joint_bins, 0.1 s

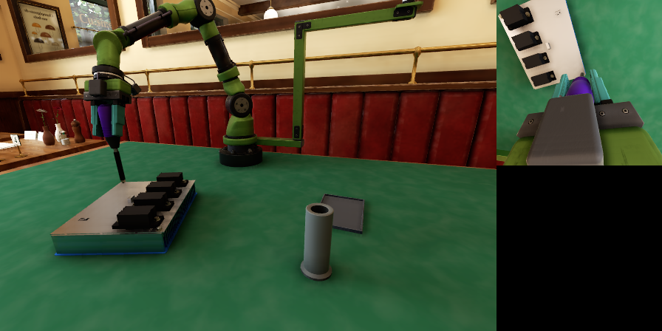R joints 49 17 27 102 -8 57 -60, 421 -157 186, 31 10 -95, 28 -96 0, 41. Camera 831 410 283, -86 -40 -31, -40 91 -4

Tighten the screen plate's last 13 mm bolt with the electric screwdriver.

128 128 128 128 128 128 128 3
